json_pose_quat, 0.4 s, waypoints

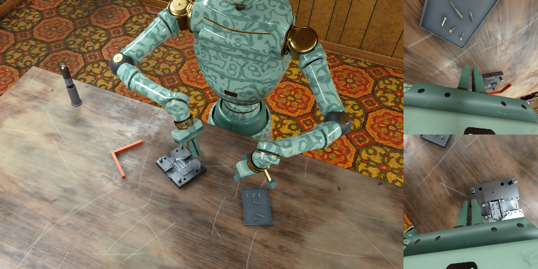R 497 -4 66, 21 42 -88, 90 -45 0, 6. L 542 183 76, 1 -42 -91, 75 -59 28, 7. Base. Camera 1304 406 1279, -57 -27 -77, -41 91 -2
{"right": {"position": [0.497, -0.004, 0.066], "rotation": [0.128, -0.824, -0.511, -0.209], "gripper": 0.006}, "left": {"position": [0.542, 0.183, 0.076], "rotation": [0.198, 0.888, 0.406, -0.083], "gripper": 0.007}, "base": [0.000, 0.000, 0.000]}

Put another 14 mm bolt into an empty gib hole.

{"right": {"position": [0.497, -0.007, 0.056], "rotation": [0.128, -0.825, -0.509, -0.209], "gripper": 0.000}, "left": {"position": [0.561, 0.223, 0.062], "rotation": [0.014, 0.966, 0.246, 0.080], "gripper": 0.009}}
